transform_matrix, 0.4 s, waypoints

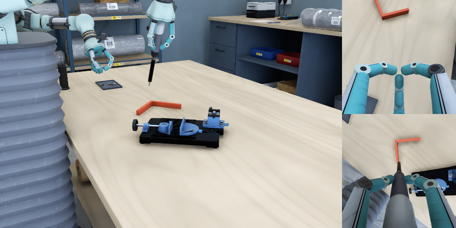R 539 -67 263, -9 24 -97, 12 -96 -25, 21, tips 0 -19 145, 16 10 146, -15 8 146. L 439 259 117, 13 -59 -80, -65 -65 38, 10, tips 0 13 132, 11 -6 132, -11 -6 132. Base. Camera 49 -1140 438, 43 84 -34, 89 -46 -1
right matrix: 0.989 0.118 -0.093 0.539 0.138 -0.961 0.239 -0.067 -0.061 -0.250 -0.966 0.263; gripper: 0.021; thumb: 0.000 -0.019 0.145; index: 0.016 0.010 0.146; middle: -0.015 0.008 0.146
left matrix: 0.746 -0.655 0.125 0.439 -0.476 -0.654 -0.588 0.259 0.466 0.379 -0.799 0.117; gripper: 0.010; thumb: 0.000 0.013 0.132; index: 0.011 -0.006 0.132; middle: -0.011 -0.006 0.132
base: 0.000 0.000 0.000

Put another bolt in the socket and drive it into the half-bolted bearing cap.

right matrix: 0.966 0.255 -0.044 0.611 0.258 -0.962 0.094 -0.187 -0.019 -0.102 -0.995 0.253; gripper: 0.007; thumb: 0.002 0.005 0.131; index: -0.013 -0.012 0.122; middle: 0.009 -0.005 0.131
left matrix: 0.825 -0.558 -0.088 0.463 -0.564 -0.801 -0.203 0.392 0.043 0.216 -0.975 0.098; index: 0.011 -0.007 0.132; middle: -0.012 -0.007 0.132
